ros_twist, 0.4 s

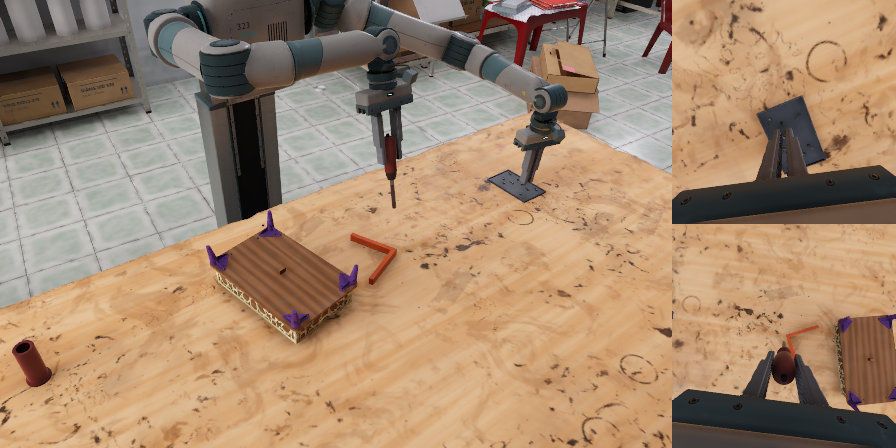R 605 76 1021, 24 0 -97, 0 -100 0, 35. L 647 581 799, -3 1 -100, -23 -97 0, 8. Base. Camera 1458 -644 1684, -66 44 -62, 55 83 0

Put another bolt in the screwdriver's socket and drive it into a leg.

right_twist: {linear: {x: 0.000, y: 0.000, z: 0.000}, angular: {x: 0.00, y: 0.00, z: 0.00}}
right_gripper: {position: 0.000}
left_twist: {linear: {x: 0.006, y: -0.015, z: 0.016}, angular: {x: 0.00, y: 0.00, z: -0.66}}
left_gripper: {position: 0.009}
cmd_vel: {linear: {x: 0.000, y: 0.000}, angular: {z: 0.000}}
